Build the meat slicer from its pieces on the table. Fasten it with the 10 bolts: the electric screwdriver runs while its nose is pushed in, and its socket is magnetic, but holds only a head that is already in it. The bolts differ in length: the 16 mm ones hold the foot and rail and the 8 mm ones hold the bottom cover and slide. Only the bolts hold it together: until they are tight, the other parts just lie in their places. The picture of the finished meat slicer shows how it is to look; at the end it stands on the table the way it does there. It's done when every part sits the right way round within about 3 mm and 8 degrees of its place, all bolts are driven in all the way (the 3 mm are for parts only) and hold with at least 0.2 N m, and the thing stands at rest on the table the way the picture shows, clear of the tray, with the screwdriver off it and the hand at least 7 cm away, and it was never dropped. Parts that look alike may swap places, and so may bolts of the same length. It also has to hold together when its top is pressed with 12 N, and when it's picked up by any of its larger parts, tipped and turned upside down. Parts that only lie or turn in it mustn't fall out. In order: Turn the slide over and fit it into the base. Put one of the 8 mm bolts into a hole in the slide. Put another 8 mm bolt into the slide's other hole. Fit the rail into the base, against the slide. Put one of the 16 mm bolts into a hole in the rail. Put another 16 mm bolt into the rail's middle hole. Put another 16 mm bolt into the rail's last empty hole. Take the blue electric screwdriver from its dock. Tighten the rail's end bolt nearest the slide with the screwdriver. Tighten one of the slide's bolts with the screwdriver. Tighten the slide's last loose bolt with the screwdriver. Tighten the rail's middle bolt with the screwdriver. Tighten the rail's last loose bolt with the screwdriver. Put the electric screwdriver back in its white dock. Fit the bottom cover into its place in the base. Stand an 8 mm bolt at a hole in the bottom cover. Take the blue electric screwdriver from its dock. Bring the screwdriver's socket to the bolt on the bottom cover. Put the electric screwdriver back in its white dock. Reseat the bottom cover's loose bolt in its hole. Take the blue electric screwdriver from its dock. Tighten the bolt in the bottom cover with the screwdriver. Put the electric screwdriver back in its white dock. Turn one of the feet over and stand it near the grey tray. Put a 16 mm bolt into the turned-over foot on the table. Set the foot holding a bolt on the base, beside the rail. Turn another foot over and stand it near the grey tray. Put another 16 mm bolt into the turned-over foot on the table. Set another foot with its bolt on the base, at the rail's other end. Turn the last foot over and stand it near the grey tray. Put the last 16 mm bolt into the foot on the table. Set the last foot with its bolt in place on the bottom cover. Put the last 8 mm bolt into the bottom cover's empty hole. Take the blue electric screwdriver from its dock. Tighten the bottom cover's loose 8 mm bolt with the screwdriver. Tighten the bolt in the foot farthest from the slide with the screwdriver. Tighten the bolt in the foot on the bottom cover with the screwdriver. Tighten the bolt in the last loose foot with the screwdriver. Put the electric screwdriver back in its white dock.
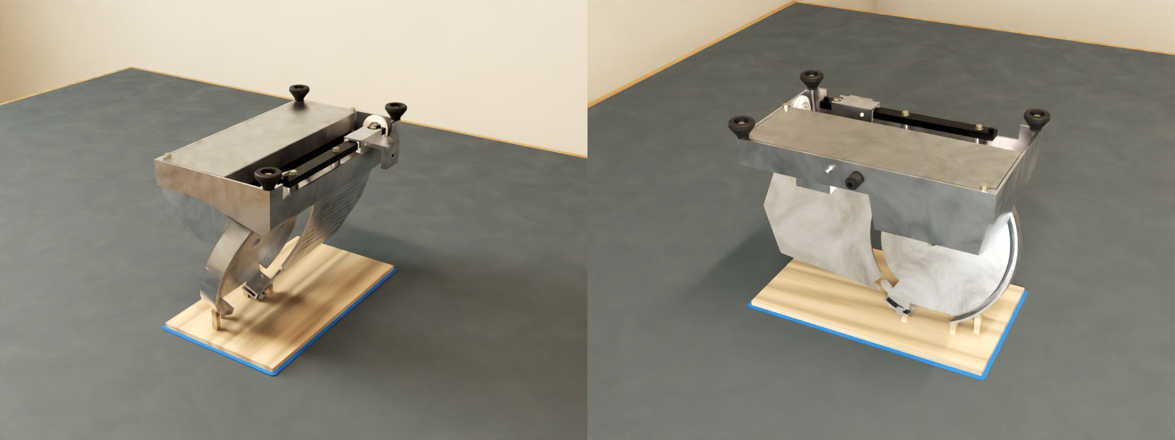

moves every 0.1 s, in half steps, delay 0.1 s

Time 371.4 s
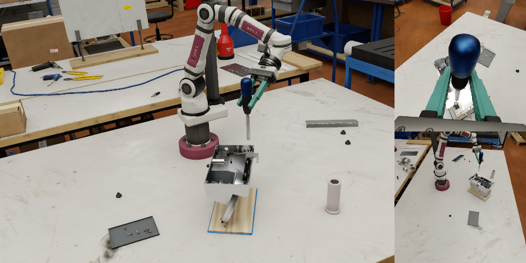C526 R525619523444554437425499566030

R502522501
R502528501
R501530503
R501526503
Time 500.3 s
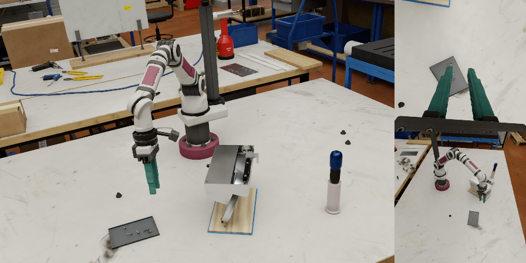C526 R451663485502599486477487404026

R452530508501536494500
R454534509501536494500
R455536512503536495500
R455536512503536495500
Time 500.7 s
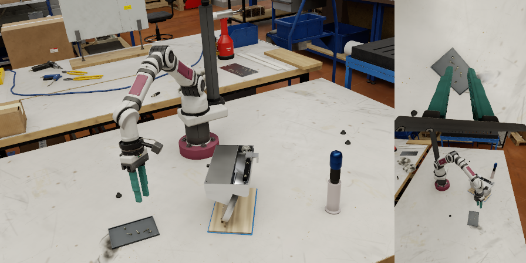C526 R442669487503599487453490412026

R456538514503536495500
R456540517503536495500
R457542520503536495500
R458542518503536495500
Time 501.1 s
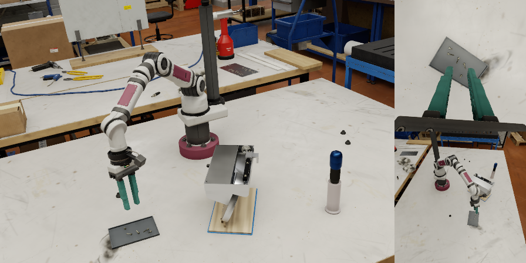C526 R431679491505599489428495430026

R464546516503530495500
R470548513502524496500
R480548507501516498500
R490548501501510498500
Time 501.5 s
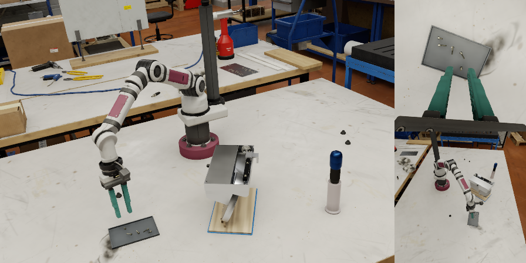C526 R425689494506599490415500447026

R497538501
R500524500
R500512500
hold
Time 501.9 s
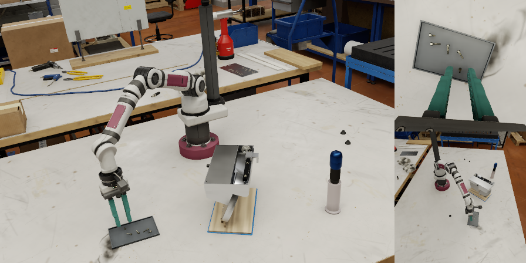C526 R424696494507599490414501449026

hold
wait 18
R500502500
R501506498500502500487
R501510498
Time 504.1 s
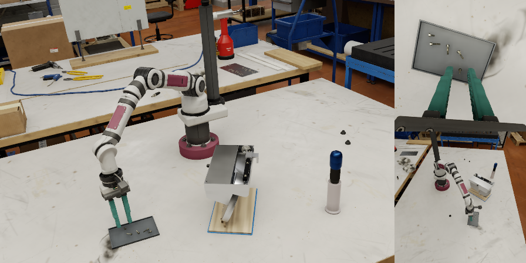C526 R424697494507599490414500449026

R501514498500502500500
R499516497
R499516497500502500500
R501514498
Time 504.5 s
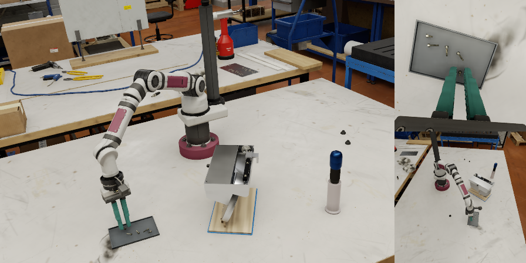C526 R424700494506599490413500450013

R501512498
R500508500
hold
R500502500
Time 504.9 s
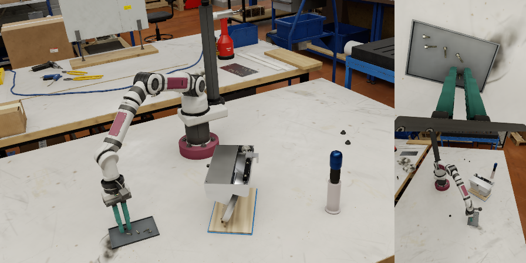C526 R424702494506599490413500451013

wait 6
R500502500500500500487
hold
hold
hold
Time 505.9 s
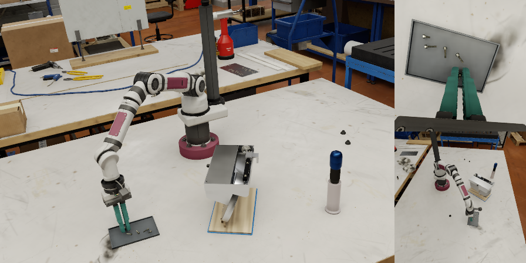C526 R424702494506599490413500451006

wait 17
R500500500
R500496500
R502486501
R505474503498498499500
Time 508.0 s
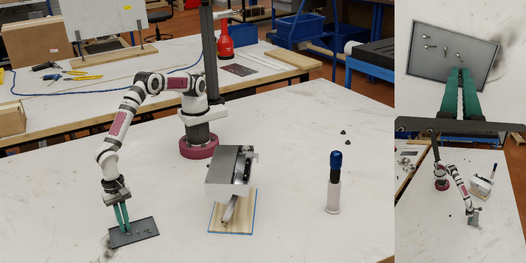C526 R424702494506599490413500451006

R518466508500494496500
R534460512501488489500
R554456518500482484500
R570456523500476479500
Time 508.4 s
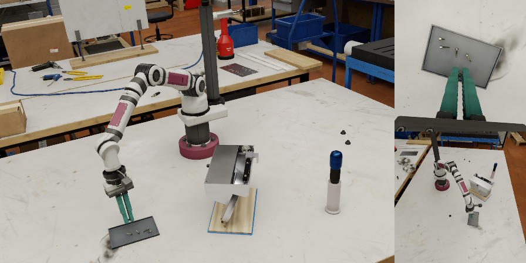C526 R431693496513599489417505444006

R581456527499472477500
R583452528497470473500
R584448526494470474500
R584446526491472475500
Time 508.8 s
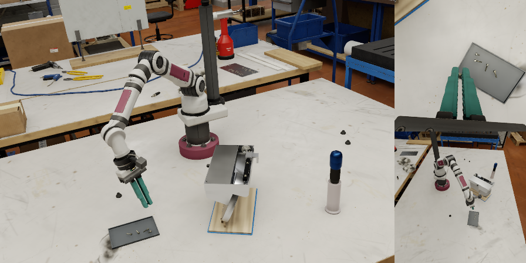C526 R448682502531595491433515428006

R584442526489472474500
R582440525487472474500
R579440523485474473500
R576440524482474474500
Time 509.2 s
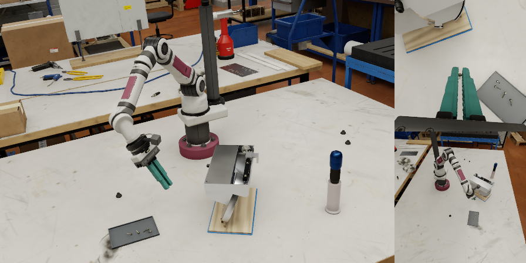C526 R466670507549587490451517415006

R578440525482476474500
R577440526482476474500
R576442528481476473500
R575444530479478472500
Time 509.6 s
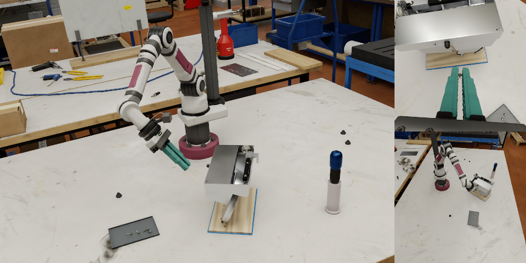C526 R482657513565575488469511405006

R573448533479480472500
R572452535479482472500
R570458539480484471500
R571462541482486467500
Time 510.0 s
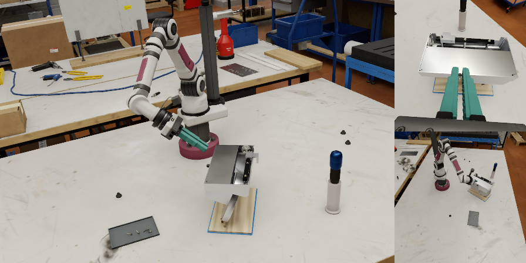C526 R498647520580559486483500402006

R570468543483490465500
R567478544485494464500
R563490544491496463500
R555502542495500463500
